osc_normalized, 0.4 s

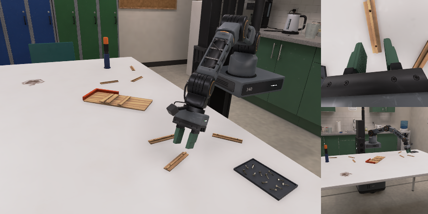R 439 -570 54, 20 -37 -91, -89 -46 0, 36. Base. Camera 991 -933 469, -82 41 -41, 43 90 3

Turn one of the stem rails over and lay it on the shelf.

[0.003, 0.006, -0.021, 0.000, 0.000, 0.000, 0.24, 0.000, 0.000, 0.000]
